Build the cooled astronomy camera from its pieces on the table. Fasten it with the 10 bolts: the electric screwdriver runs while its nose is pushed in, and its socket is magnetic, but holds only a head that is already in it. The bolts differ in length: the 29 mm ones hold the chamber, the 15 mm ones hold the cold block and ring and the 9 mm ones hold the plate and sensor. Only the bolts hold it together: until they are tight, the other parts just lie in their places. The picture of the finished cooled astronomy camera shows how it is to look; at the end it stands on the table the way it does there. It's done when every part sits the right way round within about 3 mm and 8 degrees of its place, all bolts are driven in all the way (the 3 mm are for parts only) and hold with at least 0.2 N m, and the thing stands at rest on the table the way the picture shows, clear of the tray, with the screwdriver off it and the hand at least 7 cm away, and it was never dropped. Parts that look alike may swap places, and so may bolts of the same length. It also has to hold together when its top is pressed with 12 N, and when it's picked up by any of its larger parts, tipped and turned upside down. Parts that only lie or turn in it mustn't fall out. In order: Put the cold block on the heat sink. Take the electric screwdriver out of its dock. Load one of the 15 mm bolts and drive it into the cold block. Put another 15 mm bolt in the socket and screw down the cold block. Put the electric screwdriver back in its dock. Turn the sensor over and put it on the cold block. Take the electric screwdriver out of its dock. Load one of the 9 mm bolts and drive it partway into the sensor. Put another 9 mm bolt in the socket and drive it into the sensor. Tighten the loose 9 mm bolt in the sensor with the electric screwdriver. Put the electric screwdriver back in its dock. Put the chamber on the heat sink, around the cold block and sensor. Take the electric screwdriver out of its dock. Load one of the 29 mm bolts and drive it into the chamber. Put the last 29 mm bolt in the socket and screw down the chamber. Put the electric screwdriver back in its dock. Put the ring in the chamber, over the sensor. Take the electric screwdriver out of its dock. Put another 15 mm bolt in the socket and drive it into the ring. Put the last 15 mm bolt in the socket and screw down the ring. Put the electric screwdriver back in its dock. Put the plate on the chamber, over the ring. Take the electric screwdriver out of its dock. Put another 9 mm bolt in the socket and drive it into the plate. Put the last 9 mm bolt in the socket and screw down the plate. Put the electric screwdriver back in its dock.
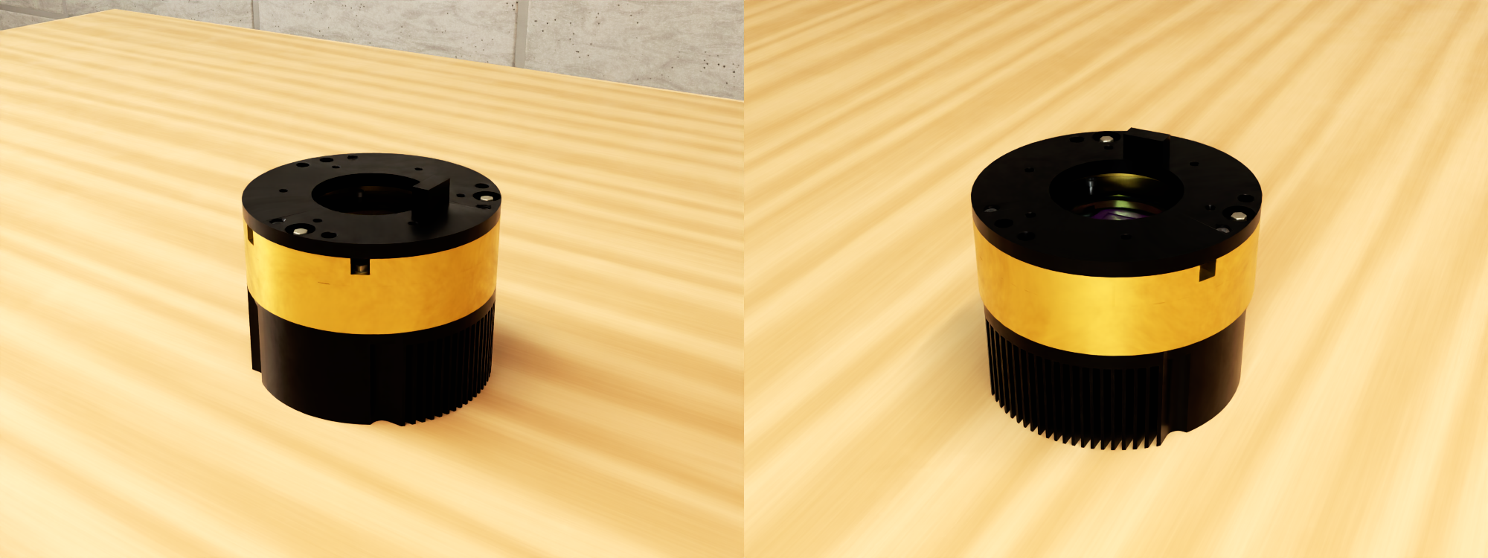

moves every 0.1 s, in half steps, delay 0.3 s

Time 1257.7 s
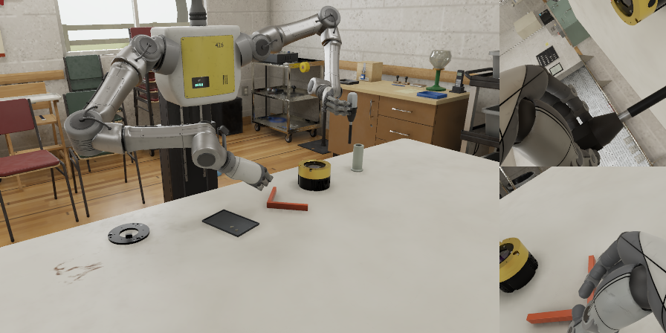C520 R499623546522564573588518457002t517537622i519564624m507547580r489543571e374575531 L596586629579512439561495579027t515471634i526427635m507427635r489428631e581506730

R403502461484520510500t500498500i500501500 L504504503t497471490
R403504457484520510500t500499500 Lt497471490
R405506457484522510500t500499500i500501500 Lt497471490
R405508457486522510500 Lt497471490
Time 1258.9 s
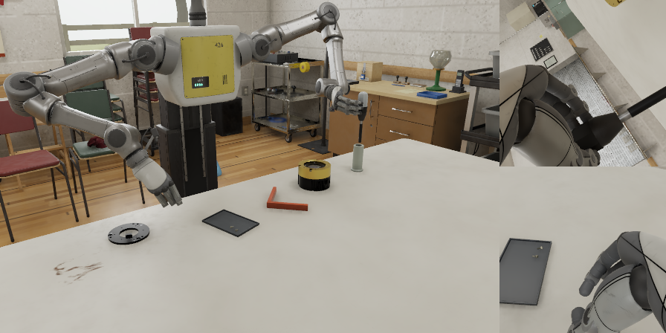C520 R441628517530589534554513417006t517534622i519567624m507547580r489543571e332553552 L603587632581513442559495581027t515471634i526427635m507427635r488428631e581506730

R413526460484520510500 Lt497471490
R421524463487518508500 Lt497471490
R437520474489516508500 L498496502t497471490
R454514483491512505500 Lt498471490
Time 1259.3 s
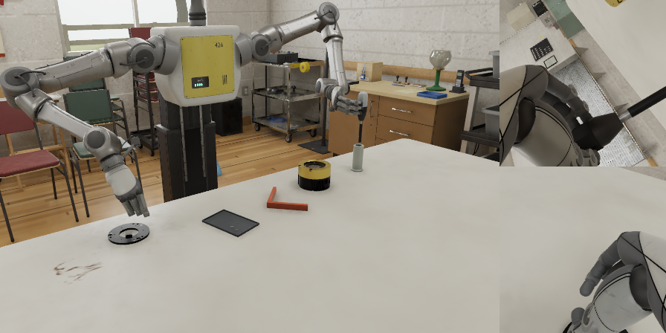C520 R419633507527595516538505408007t517534622i518567624m507547580r489543571e323551564 L603587632581513442559495581027t515471634i526427635m507427635r488428631e581506730

R473508490495508503500 Lt498471490
R488502496 Lt498471490
Lt498471490r501505499
Lt498471490
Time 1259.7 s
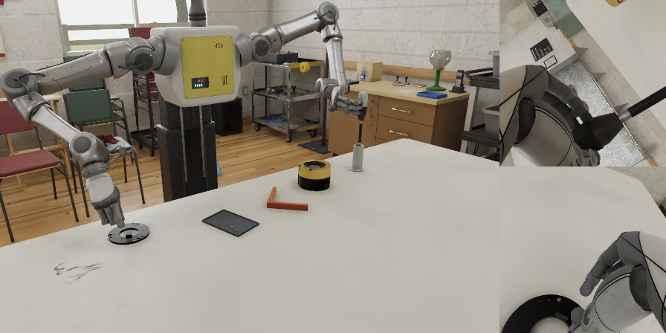C520 R408636501524597508529500404007t517534622i518567624m507547580r489543571e321554569 L602587632581513442559495581027t515471634i526427635m507427635r488428631e580506730

Lt498471490
Lt498471490i497515495r500506498
Lt498471490
Lt498471490
Lt498471490r500505499
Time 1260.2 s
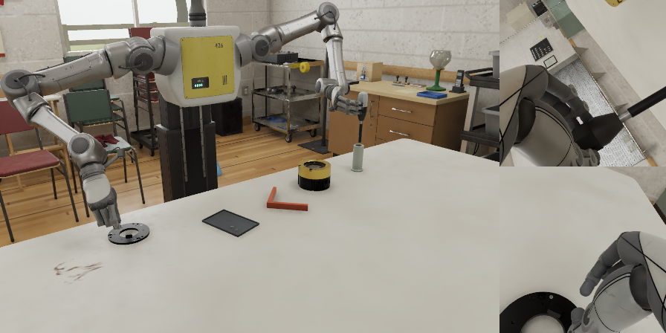C520 R406637501524597507527500404007t517534622i518567624m507547580r489543571e321554570 L603587632581513442559495581027t515471634i526427635m507427635r489428632e580506730

Lt498471490
Lt498471490
Lt498471490
Lt498471490
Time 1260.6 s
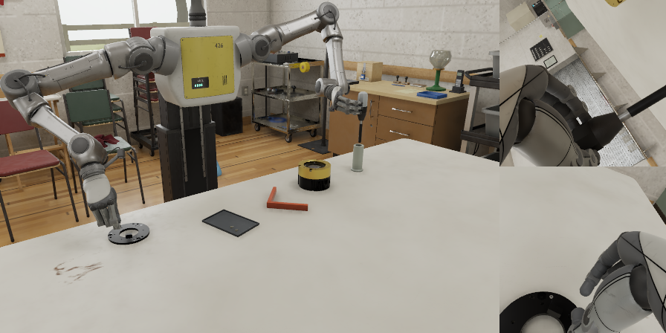C520 R406637501524597507527500404007t517534622i518567624m507547580r489543571e321554570 L603587632581513442559495581027t515471634i525427635m507427635r489428631e580506730

Lt498471490
Lt498471490
Lt498471490
Lt498471490
Lt498471490
Lt498471490
Lt498471490
Lt498471490
Lt498471490
Lt498471490
Lt498471490
Lt498471490
Lt498471490
Lt498471490
Lt498471490
Lt497471490
Lt497471490
Lt497471490
Lt497471490
Lt497471490
L497502504t497471490
L495508505t497471490
L495520505498500500500t497471490
L497532504t497471490
L500546502t497471490
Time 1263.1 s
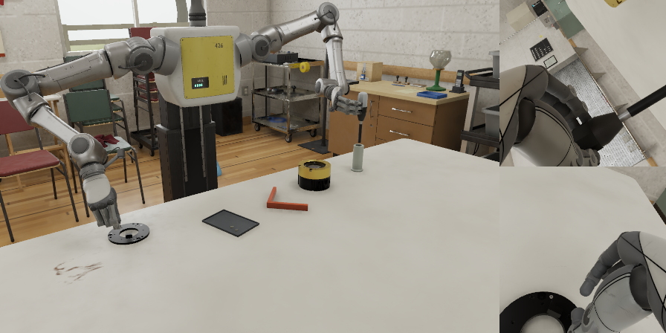C520 R406637501524597507527500404007t517534622i518567624m507547580r489543571e321554570 L602588633581512442559495581027t515471634i525427635m507427635r489428631e581507730

L498556502t497471490
L498562502t497471490
L498560502t497471490i499515496e510562498
L498550502t497471490
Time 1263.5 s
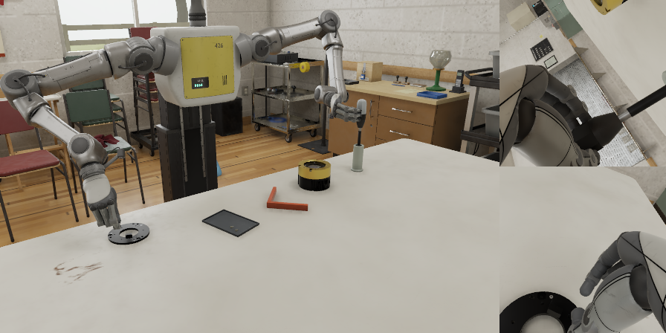C520 R406637501524597507527500404007t517534622i518567624m507547580r489543571e321554570 L602596633581512442559495581027t515471634i525427635m507427635r489428631e582514731

L500536500t497471490
L500528502t497471490r500506498
L498518502t497471490
L496510501t497471490
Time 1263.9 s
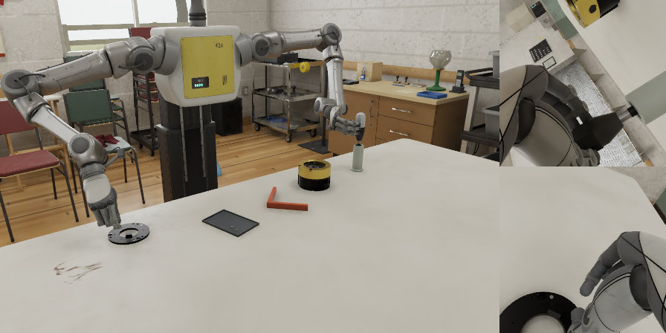C520 R406637501524597507527500404007t517534622i518567624m507547580r489543571e321554570 L602608633581512442559495581027t515471634i526427635m507427635r489428631e584528731

L498504502t497471490r500505499
Lt497471490
L500498502t497471490
Lt497471490
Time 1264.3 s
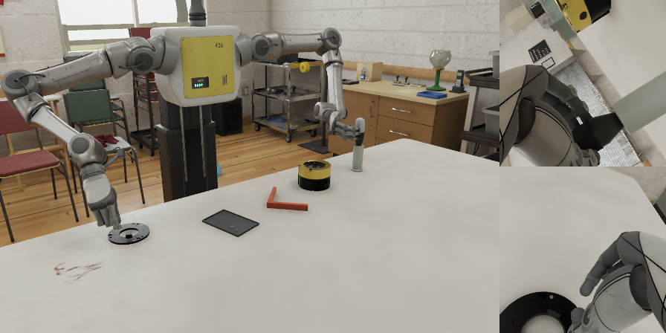C520 R406637501524597507527500404007t517534622i518567624m507547580r489543571e321554570 L602612633581512442559496581027t515471634i526427635m507427635r489428631e585533731

L498498502t497471490
Lt498471490r500506498
Lt498471490
Lt498471490
L498500502t498471490
L498504502t498471490r500505499
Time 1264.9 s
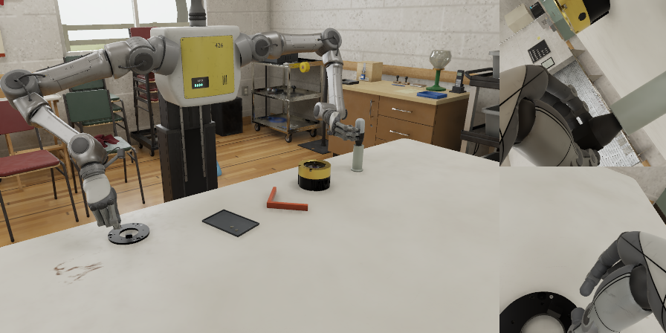C520 R406637501524597507527500404007t517534622i518567624m507547580r489543571e321554570 L602612633581512442559495581027t515471634i526427635m507427635r489428631e585533731

L498508502t498471490
L500508502t498482495i499509498m500505499r500503499
Lt500497500i500502500m500501500r500501500
Lt500501500i500499500m500499500r500499500
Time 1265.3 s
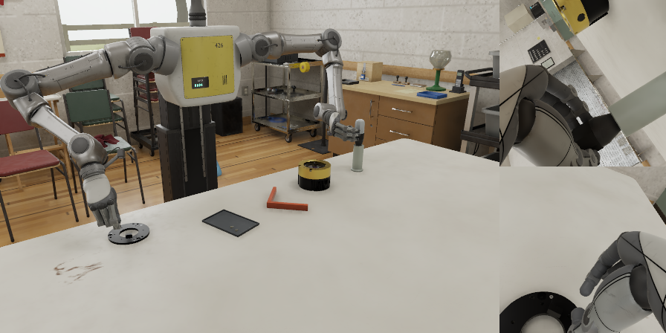C520 R406637501524597507527500404007t517534622i518567624m507547580r489543571e321554570 L602614633581512442559495581027t515471634i526427635m507427635r489428631e585534731

hold
L498500502t500500499i500499500m500499500r500499500
Li500499500m500499500r500499500
Lt500503500i500496500m500496500r500496500
Lt499508500i500492500m500492500r500492500
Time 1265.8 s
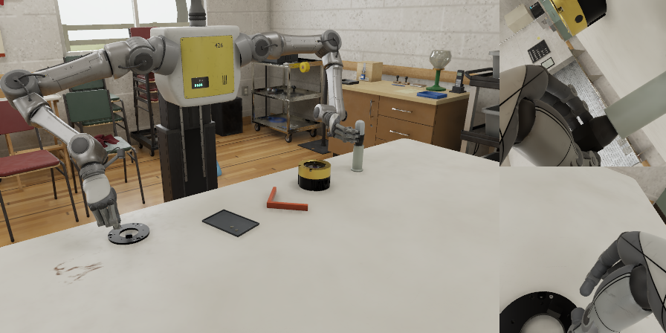C520 R406637501524597507527500404007t517534622i518567624m507547580r489543571e321554570 L602614633581512442559495581031t515473634i526426635m507426635r489427632e585535731

Lt498512500i499489500m500490500r500489500
Lt499509500m500492500r500491500
Lt499504500i499496500
hold
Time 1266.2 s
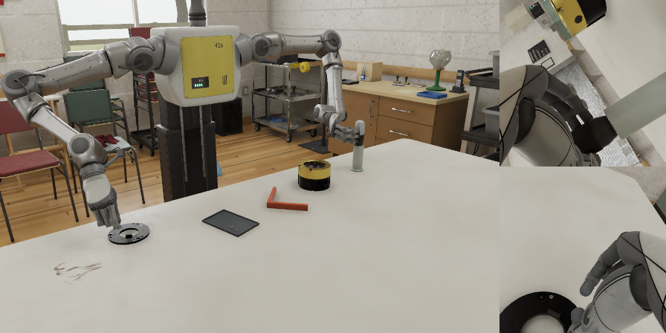C520 R406637501524597507527500404007t517534622i518567624m507547580r489543571e321554570 L602615633581512442559495581042t514478634i526420635m507420635r489421632e585535731

Lm499500500
hold
hold
hold
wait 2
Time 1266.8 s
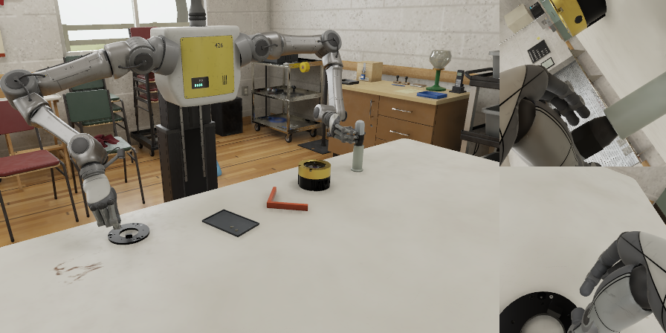C520 R406637501524597507527500404007t517534622i518567624m507547580r489543571e321554570 L602614633581512442559495581054t513484634i525414635m506414635r489414632e585535731

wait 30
L498498502t500502500i500498500m500498500r500497500
L493498505
L489498508
L491500509e503494494
hold
L498500502t500501500m500499500e508494487
Re497500493 L486500510t500502500i500498500m500498500r500499500
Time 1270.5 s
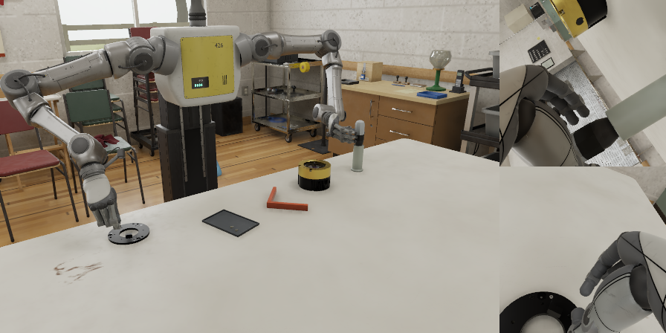C520 R406637501524597507527500404007t517534622i518567624m507547580r489543571e321554570 L601614634581512442559495581057t513486634i525412635m506413635r489411632e584535731

L473494520
R500498502 L462492526
L460486526499498504500
L467474515500494510500
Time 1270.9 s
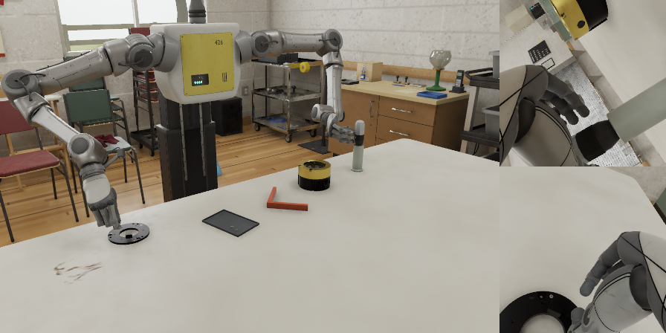C520 R406637501523597507527500404007t517534622i518567624m507547580r489543571e321554570 L599615635581512442559495581060t512487634i525411635m506411635r489411632e585533730

L478454499501488518500
L491432478502484529500
L503414466502480537500
L511402455502476541500
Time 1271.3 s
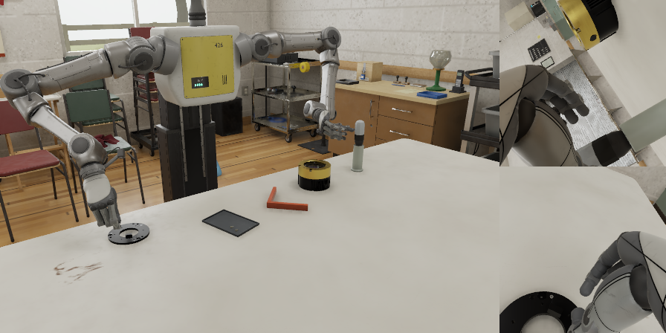C520 R406637501524597507527500404007t517534622i518567624m507547580r489543571e321554569 L591611639582517445556498583061t512488634i525410635m506411635r489410632e584527732

L516398450501472545500
L518400448503472547500
L520402448502470551500
L520408446502470551500
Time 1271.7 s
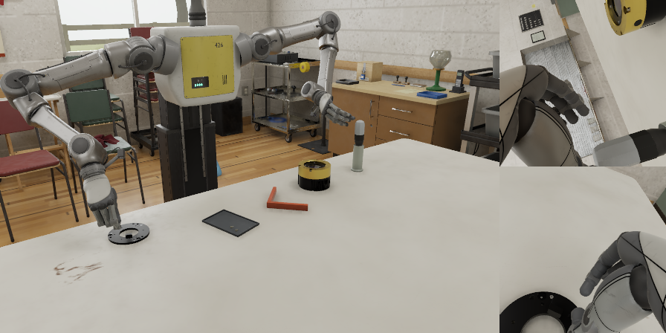C520 R406637501524597507527500404007t517534622i518567624m507547580r489543571e321554569 L592596633582537457543508590061t512488634i525410635m506411635r489410632e582513730

L522416447501472549500
L522424449501472547500e498482490
L519434452500474542500
L517442456500476538500
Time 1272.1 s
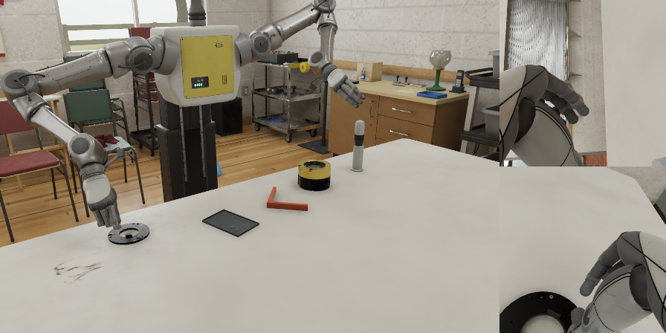C520 R406637501524597507527500404007t517534622i518567624m507547580r489543571e321554569 L596577623570567477517516597061t512488634i525410635m506411635r489410632e577496729

L523444457500474538500
L526450462501472545500e563626473
L526460464502472551500
L528472474504474555500
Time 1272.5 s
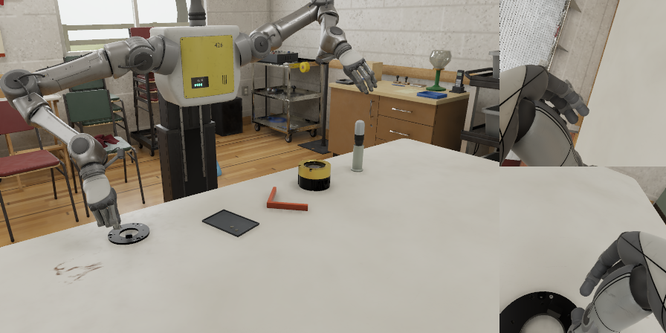C520 R406637501524597507527500404007t517534622i518567624m507547580r489543571e321554570 L600563612545589491489516598061t512488634i525410635m506411635r489410632e581500726

L529486484503480557500
L530508503501490559500
L531530521495498558500
L533550537491504555500
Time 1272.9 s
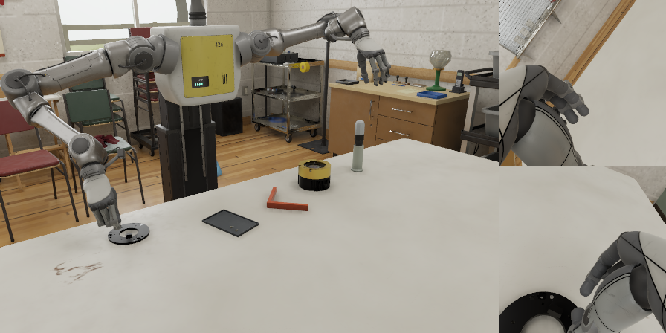C520 R407637501523597507527500404007t517534622i518567624m507547580r489543571e321554570 L604557605508600498466504594061t512488634i525410635m506410635r489410632e590518718

L531568547490508553500
L529582549490508549500
L529590549493508545500
L527594547494510542500
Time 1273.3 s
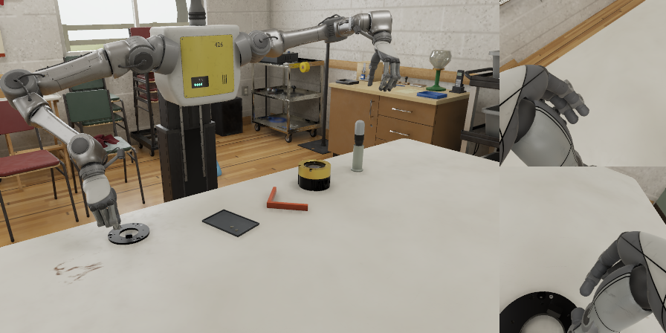C520 R406637501524597507527500404007t517534622i518567624m507547580r489543571e321554570 L608563608471596496466494594061t512488634i525410635m506410635r489410632e590520719

L524598544494510540500
L521598546494508538500
L517598545494508538500
L516600543495508534500
